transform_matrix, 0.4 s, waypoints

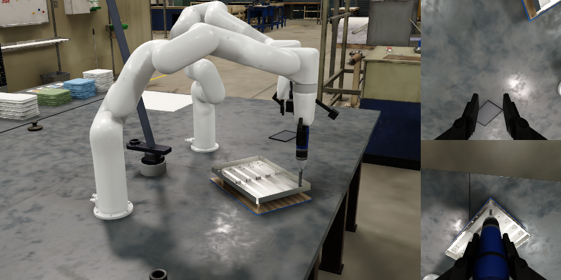R 581 9 981, 1 0 -100, 9 -100 0, 38. L 419 402 960, 0 0 -100, -92 -40 0, 40. Camera 911 -1338 1432, -42 85 -32, 90 44 -1
right matrix: 0.996 0.088 0.008 0.581 0.088 -0.996 -0.001 0.009 0.008 0.001 -1.000 0.981; gripper: 0.038
left matrix: 0.399 -0.917 0.003 0.419 -0.917 -0.399 0.000 0.402 0.001 -0.003 -1.000 0.960; gripper: 0.040

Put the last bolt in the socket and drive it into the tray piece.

right matrix: 0.996 0.087 0.004 0.581 0.087 -0.996 -0.006 0.009 0.004 0.007 -1.000 0.976; gripper: 0.001
